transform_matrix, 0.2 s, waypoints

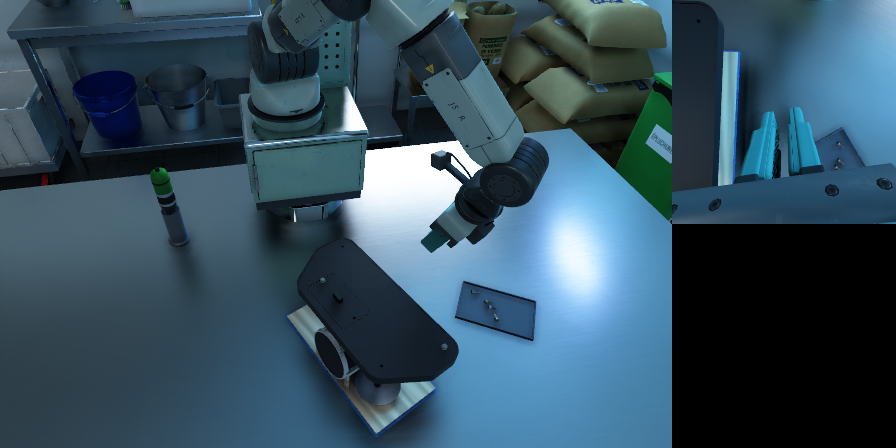R 372 177 944, -36 -22 -91, -60 80 5, 13. Camera 883 -114 1517, -70 16 -69, 20 98 2
matrix: -0.716 -0.598 -0.359 0.372 -0.559 0.800 -0.217 0.177 0.417 0.046 -0.908 0.944; gripper: 0.013

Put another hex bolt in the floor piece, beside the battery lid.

matrix: -0.618 -0.754 -0.225 0.371 -0.731 0.656 -0.190 0.208 0.291 0.048 -0.956 0.908
